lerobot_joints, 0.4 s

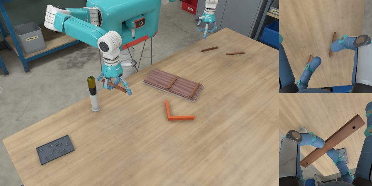R joints 116 79 -111 82 -64 85 -88, 504 -441 236, 0 0 -100, 28 -96 0, 11, tips 0 -12 111, 81 0 119, 0 12 110, -86 0 117. L joints 77 84 -60 119 -78 92 -92, 399 330 179, 1 0 -100, -83 -55 -1, 27, tips 0 20 111, 96 0 108, 0 -20 111, -96 0 109. Torso joints 350. Base. Camera 1155 -854 903, -56 48 -68, 65 76 0
{"right_j1.pos": 115.7, "right_j2.pos": 79.3, "right_j3.pos": -110.6, "right_j4.pos": 81.5, "right_j5.pos": -63.6, "right_j6.pos": 85.1, "right_j7.pos": -88.3, "right_grip.pos": 9, "right_thumb_x.pos": 0.0, "right_thumb_y.pos": -12.0, "right_thumb_z.pos": 110.6, "right_index_x.pos": 80.7, "right_index_y.pos": 0.0, "right_index_z.pos": 119.2, "right_middle_x.pos": 0.0, "right_middle_y.pos": 12.4, "right_middle_z.pos": 110.3, "right_ring_x.pos": -86.3, "right_ring_y.pos": 0.0, "right_ring_z.pos": 116.6, "left_j1.pos": 77.1, "left_j2.pos": 83.6, "left_j3.pos": -59.7, "left_j4.pos": 119.4, "left_j5.pos": -78.0, "left_j6.pos": 92.4, "left_j7.pos": -92.1, "left_grip.pos": 21, "left_thumb_x.pos": 0.0, "left_thumb_y.pos": 20.1, "left_thumb_z.pos": 111.1, "left_index_x.pos": 96.4, "left_index_y.pos": 0.0, "left_index_z.pos": 108.4, "left_middle_x.pos": 0.0, "left_middle_y.pos": -19.9, "left_middle_z.pos": 110.8, "left_ring_x.pos": -96.0, "left_ring_y.pos": 0.0, "left_ring_z.pos": 108.7, "t1.pos": 349.7, "forward.pos": 0.0, "left.pos": 0.0, "turn_left.pos": 0.0}

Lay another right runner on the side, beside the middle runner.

{"right_j1.pos": 113.4, "right_j2.pos": 76.9, "right_j3.pos": -107.7, "right_j4.pos": 94.2, "right_j5.pos": -65.5, "right_j6.pos": 79.5, "right_j7.pos": -90.7, "right_grip.pos": 0, "right_thumb_x.pos": 0.0, "right_thumb_y.pos": -10.1, "right_thumb_z.pos": 109.2, "right_index_x.pos": 80.6, "right_index_y.pos": 0.0, "right_index_z.pos": 119.2, "right_middle_x.pos": 0.0, "right_middle_y.pos": 8.4, "right_middle_z.pos": 108.2, "right_ring_x.pos": -88.5, "right_ring_y.pos": 0.0, "right_ring_z.pos": 115.0, "left_j1.pos": 77.1, "left_j2.pos": 83.6, "left_j3.pos": -59.7, "left_j4.pos": 119.4, "left_j5.pos": -78.0, "left_j6.pos": 92.4, "left_j7.pos": -92.1, "left_grip.pos": 21, "left_thumb_x.pos": 0.0, "left_thumb_y.pos": 19.8, "left_thumb_z.pos": 111.7, "left_index_x.pos": 95.7, "left_index_y.pos": 0.0, "left_index_z.pos": 108.7, "left_middle_x.pos": 0.0, "left_middle_y.pos": -20.6, "left_middle_z.pos": 111.2, "left_ring_x.pos": -96.1, "left_ring_y.pos": 0.0, "left_ring_z.pos": 108.4, "t1.pos": 349.6, "forward.pos": 0.1, "left.pos": 0.0, "turn_left.pos": 0.0}
